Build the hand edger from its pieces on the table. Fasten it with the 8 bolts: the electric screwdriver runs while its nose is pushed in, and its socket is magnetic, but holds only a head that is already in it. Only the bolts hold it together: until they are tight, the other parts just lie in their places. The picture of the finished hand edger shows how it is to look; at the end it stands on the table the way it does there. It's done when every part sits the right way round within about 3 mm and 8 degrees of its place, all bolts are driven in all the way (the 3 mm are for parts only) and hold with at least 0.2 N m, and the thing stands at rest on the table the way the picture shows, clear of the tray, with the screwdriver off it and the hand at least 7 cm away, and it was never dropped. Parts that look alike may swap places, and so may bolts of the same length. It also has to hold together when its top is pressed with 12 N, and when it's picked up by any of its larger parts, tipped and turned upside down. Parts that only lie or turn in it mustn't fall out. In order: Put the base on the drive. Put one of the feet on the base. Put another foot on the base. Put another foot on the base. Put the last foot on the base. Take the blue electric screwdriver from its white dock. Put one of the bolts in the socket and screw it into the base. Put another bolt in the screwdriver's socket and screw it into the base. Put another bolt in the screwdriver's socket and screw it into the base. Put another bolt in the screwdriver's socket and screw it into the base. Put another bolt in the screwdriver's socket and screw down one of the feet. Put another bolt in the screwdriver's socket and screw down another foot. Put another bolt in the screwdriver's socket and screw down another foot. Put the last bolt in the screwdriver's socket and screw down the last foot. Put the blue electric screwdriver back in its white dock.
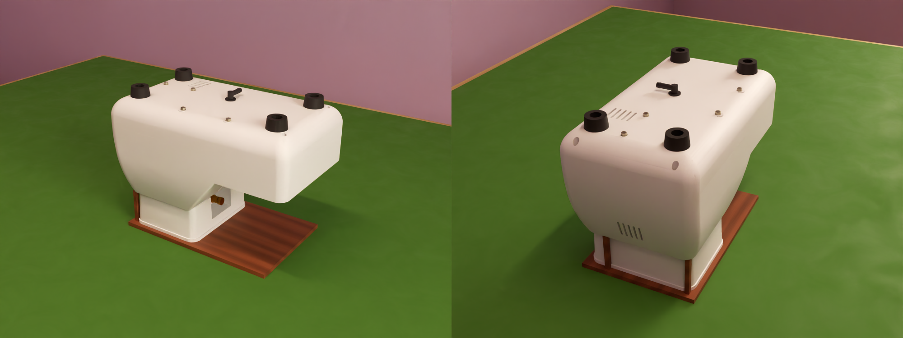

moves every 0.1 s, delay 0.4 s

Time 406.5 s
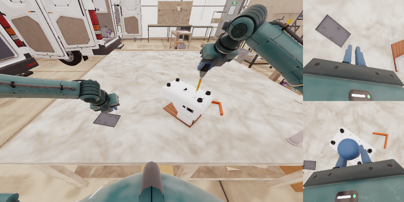C540 R563549368499579561600500502036e614542291 L447599348501591541595486528012e389523284 E500540

L477531500483492499500
L483531498485493499500
L489530498488494499500
L494527499492496500500e510512511
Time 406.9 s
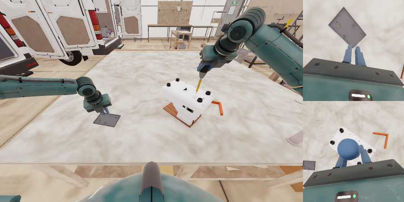C540 R563549368499579561600500502036e614542291 L435609349499598519591493541012e389527286 E500540

L497522500496498500500
L499515501
L499509500
hold
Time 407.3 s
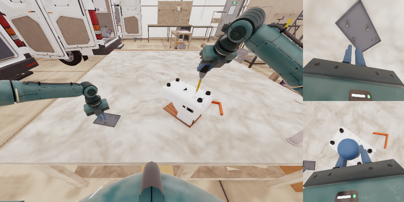C540 R563549368499579561600500502036e614542291 L430622348500600501587500549012e393534291 E500540

L500501500
hold
hold
hold
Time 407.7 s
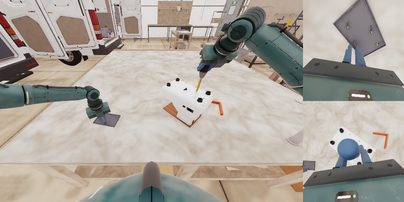C540 R563549368499579561600500502036e614542291 L430626349500600500587500550012e394536292 E500540

hold
hold
hold
hold
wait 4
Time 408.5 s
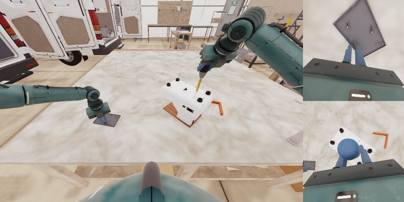C540 R563549368499579561600500502036e614542291 L430626349500600500587500550012e394536292 E500540

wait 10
R500502499
R500504499
R500504500
R500502500
R500501500
R500501499
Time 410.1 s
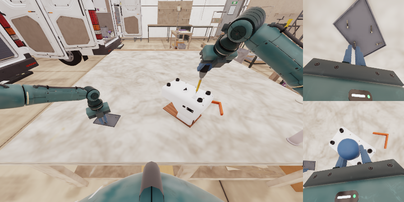C540 R563550368499579561600500502036e614542290 L430626349500600500587500550012e394536292 E500540

R500501499
R500501499
hold
R500500499
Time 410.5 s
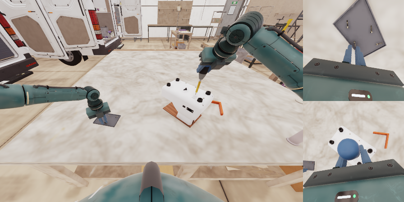C540 R563551368499579561600500502036e614543290 L430626349500600500587500550012e394536292 E500540

hold
hold
hold
hold
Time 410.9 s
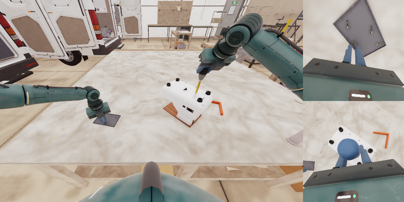C540 R563552368499579561600500502036e614543290 L430626349500600500587500550012e394536292 E500540

hold
R500501500
R500503500
R500505500
R500505499
R500505499
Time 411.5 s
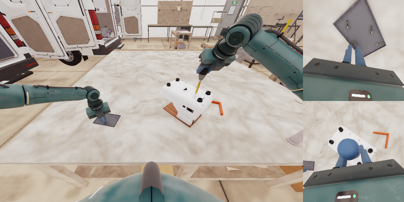C540 R563552368499579561600500502036e614543290 L430626349500600500587500550012e394536292 E500540

R500506500
R500506500
hold
hold
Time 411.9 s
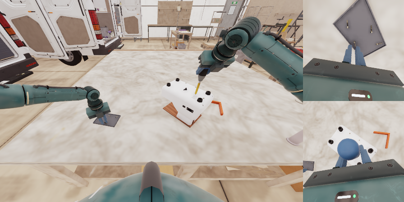C540 R563553368499579562600500502036e615544290 L430626349500600500587500550012e394536292 E500540

R500506500
hold
hold
hold
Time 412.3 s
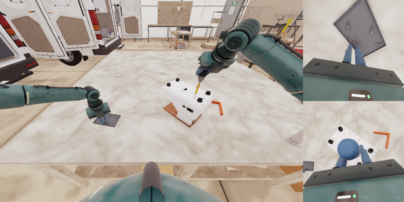C540 R563554368499579562600500502036e615545290 L430626349500600500587500550012e394536292 E500540

hold
Re494516505
hold
R500506501
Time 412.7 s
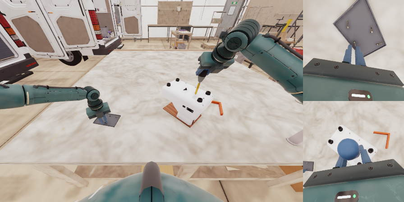C540 R563554368499578562600500502036e615545289 L430626349500600500587500550012e394536292 E500540

hold
R500506500
hold
hold
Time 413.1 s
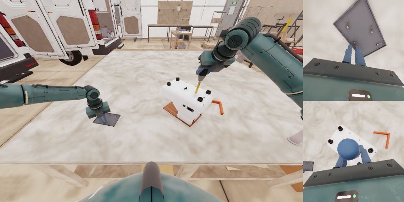C540 R563553368499579562600500502036e614547291 L430625349500600500587500550012e394535292 E500540

R500506500
hold
hold
R500506501
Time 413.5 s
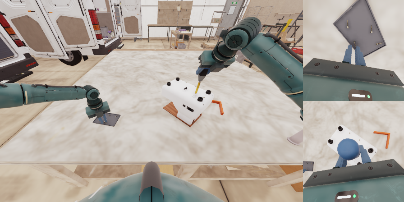C540 R563553368499578562600500502036e614547291 L430625349500600500587500550012e394535292 E500540

hold
hold
R500506500
hold
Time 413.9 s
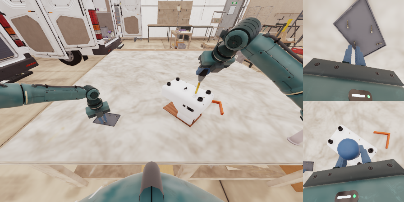C540 R563553368499578562600500502036e614547291 L430625349500600500587500550012e394535292 E500540

hold
hold
R500506500
hold
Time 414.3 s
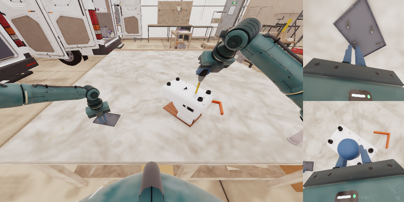C540 R563553368499578562600500502036e614547291 L430625349500600500587500550012e394535292 E500540

hold
R500506501
hold
R500506500
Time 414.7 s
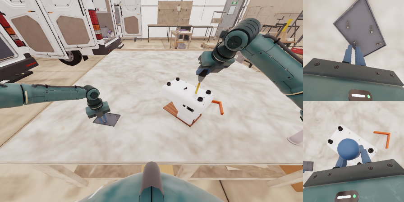C540 R563554368499578562600500502036e614547290 L430625349500600500587500550012e394535292 E500540

R500506500
hold
hold
hold
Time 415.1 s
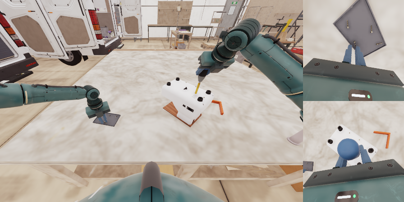C540 R563554368499579562600500502036e614547291 L430625349500600500587500550012e394535292 E500540

R500506500
hold
hold
R500506501
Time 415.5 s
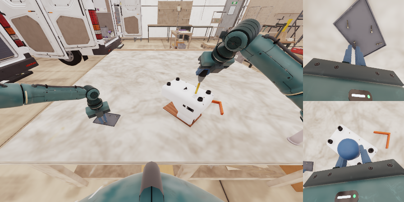C540 R563554368499578562600500502036e614548290 L430625349500600500587500550012e394535292 E500540

hold
R500506500
R500506500
hold
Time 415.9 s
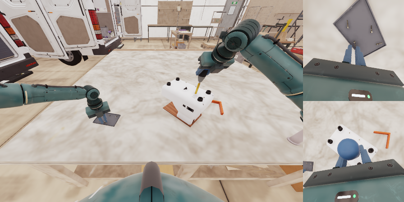C540 R563554368499578562600500502036e614548290 L430625349500600500587500550012e394535292 E500540

hold
R500507500
hold
hold
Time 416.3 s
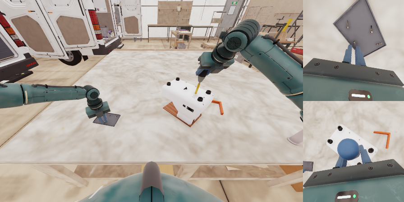C540 R563554368499578562600500502036e614548290 L430625349500600500587500550012e394535292 E500540

hold
hold
hold
hold
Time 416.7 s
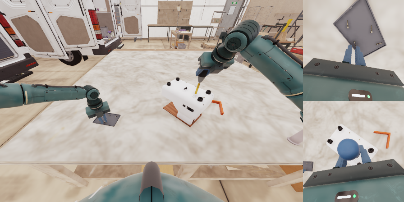C540 R563554368499578562600500501036e614548290 L430625349500600500587500550012e394535292 E500540

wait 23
L499501501
L497504505500499500500
L496507509500498500500
L495509511500498500500
L495509510
L497508506500499500500
L499507503
L500504501
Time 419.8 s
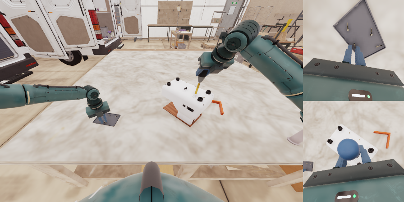C540 R563554368499578562600500501036e614548290 L428627351500600500586500551012e396538294 E500540

L500503500
hold
hold
hold
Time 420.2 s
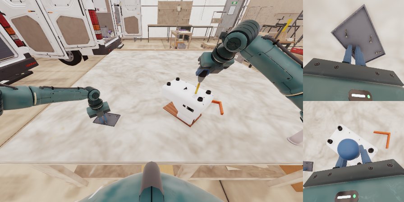C540 R563554368499578562600500501036e614548290 L427630353500600500585500552012e397539295 E500540

hold
hold
hold
hold
hold
L500502500500500500495
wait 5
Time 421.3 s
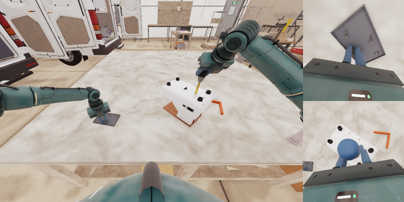C540 R563554368499578562600500501036e614548290 L427630353500600500585500552006e396539295 E500540

hold
L500501503
L501500506
L502500508
L502500508
L501500508
L501500508
L501500506
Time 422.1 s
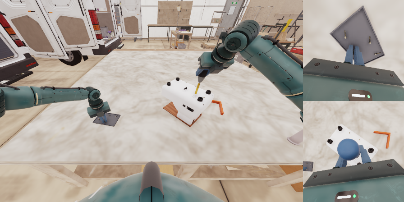C540 R563554368499578562600500501036e614548290 L428630355500600500585500552006e398540296 E500540

L500500503500500500505
hold
L500501500
hold
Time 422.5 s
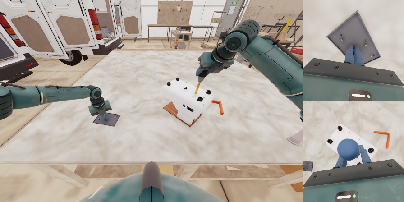C540 R563554368499578562600500501036e614548290 L428630358500600500585500552006e400541297 E500540

hold
L500497500
L500494500
L501491497
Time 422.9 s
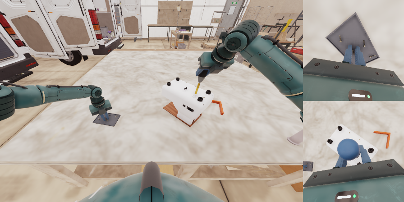C540 R563554368499578562600500501036e614548290 L428630358500600500585500552011e400541297 E500540

L504491493
L506492491e496490497
L507495490
L505497493
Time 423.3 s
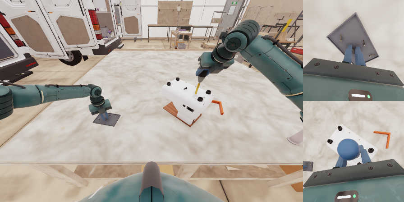C540 R563554368499578562600500501036e614548290 L428628358500600500585500552011e399540296 E500540

hold
hold
R500507501
hold
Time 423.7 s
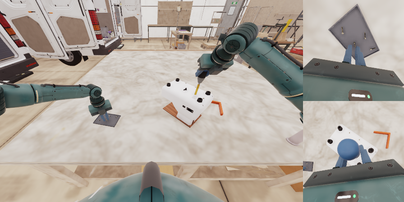C540 R563556368499578562600500501036e614549290 L430626354500600501585500552011e397538295 E500540

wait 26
L500500500500500500503
L501502501500495500500
L502504502500488500500
L502506502499484500496
L502506502499482500500
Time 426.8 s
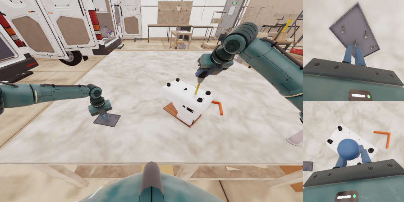C540 R563556368499579562600500501036e614548290 L431626354500600500585500552011e397538295 E500540

L502506501500482500500
L502506501500483500500
L501506501500488500500
L501506501
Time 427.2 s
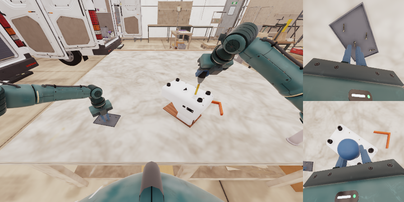C540 R563556368499579562600500501036e614548290 L431628355500600500575500566010e398539296 E500540

L501505501
L501504501
Le503498502
Re501503499
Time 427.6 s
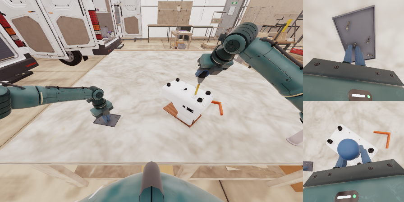C540 R563556368499579562600500501036e614548290 L432630355500600500559500581010e399541297 E500540

R500507500 Le501499501
hold
hold
L499502499500500500490
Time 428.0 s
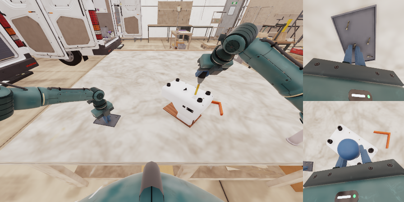C540 R563558368499579562600500501036e614550290 L432633355500600500559500581010e400543297 E500540

hold
hold
hold
hold
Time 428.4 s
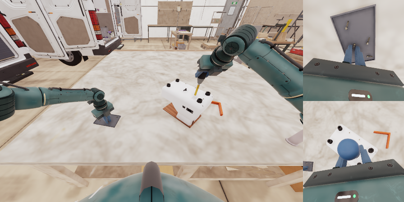C540 R563557368499578562600500502036e614549290 L432632355500600500559500581010e400541297 E500540

hold
hold
hold
hold
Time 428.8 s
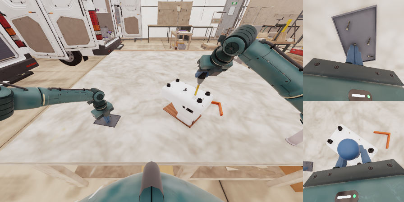C540 R563557368499578562600500501036e614549290 L431632355500600500559500581001e400541297 E500540

hold
hold
hold
hold
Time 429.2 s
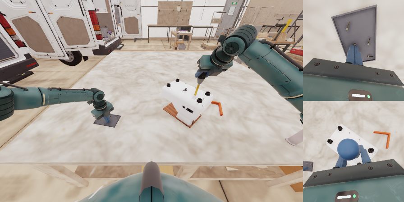C540 R563557368499578562600500502036e614549290 L432632355500600500559500581001e400541297 E500540

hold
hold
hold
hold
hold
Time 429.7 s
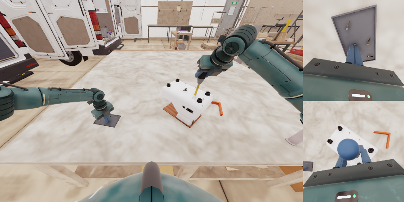C540 R563557368499578562600500501036e614549290 L432632355500600500559500581002e400541297 E500540

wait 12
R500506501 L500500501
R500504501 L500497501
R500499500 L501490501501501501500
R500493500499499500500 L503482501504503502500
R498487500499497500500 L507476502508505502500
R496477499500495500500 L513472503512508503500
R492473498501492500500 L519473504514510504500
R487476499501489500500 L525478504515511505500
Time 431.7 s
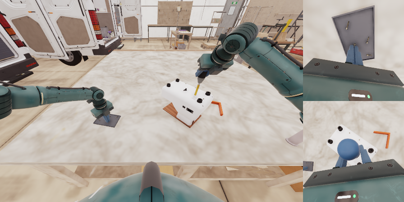C540 R563556368498579561600500502036e614548290 L432628355499600503561499579002e398539296 E500540

R483479500500487500500 L528483505515511505500
R479481500500487500500 L529486505515511504500e504497503
R477482500501486500500 L530488505515511504500
R475485499501486500500 L530490505515511504500
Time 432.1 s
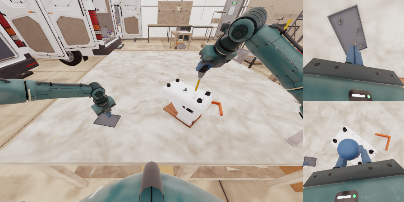C540 R560546367491579561599500513036e612544292 L440617357495597523571488569002e397532294 E500540

R474487499500486500500 L532490505516511504500
R472489499500486500500 L533489505516511504500
R472490499500486500500 L533490504516511505500
R473491499500486500500 L533491505515511505500
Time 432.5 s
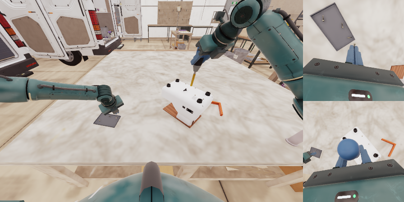C540 R550539367479579558594500533036e607542296 L452612359494589544583480553002e400531296 E500540

R472492499501485501500 L534491505515511504500
R472494499501486501500 L534491504516511504500
R473496498500486500500 L534490502516511504500e522503511
R472497498500486500500 L535489502516511505500
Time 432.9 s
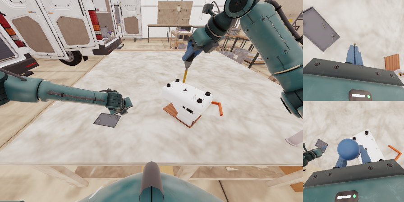C540 R538535367468579552585500552036e601539301 L466608361497577564591476533002e406531300 E500540

R473498498500486500500 L534488503515511505500
R473499499501486500500 L533488503515511504500
R473502498501486500500 L533487504515511504500
R474506498500486500500e486500506 L533486503515511504500
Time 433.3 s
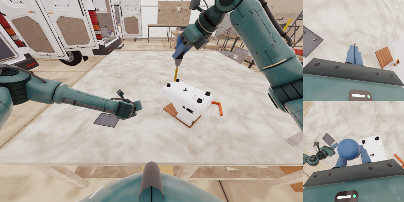C540 R526533366457579544572500569036e594538304 L481603362504560580597477512002e415532305 E500540

R476509498500486500500 L532485502516510505500
R481512499500487500500 L532482502516511505500
R486516499500489500500 L529480501515511504500
R491514499500492501500 L523474501514510504500
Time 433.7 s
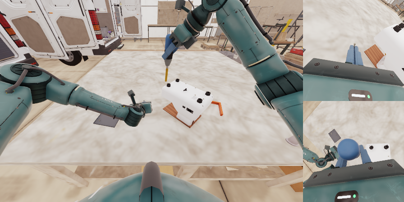C540 R515536365449579535556500583036e587539307 L496599364515542590598483492002e424535309 E500540

R494513498500495501500 L517474500513509504500
R498510499500497500500 L511476500510507503500
R499507499 L506482500506505502500
R500504499 L502488500503502501500
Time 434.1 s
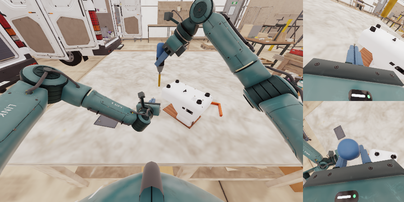C540 R508543365444579526542500591036e583543308 L508591364527522594596493474002e431535310 E500540

L500494500
R501500500
L500499500
hold
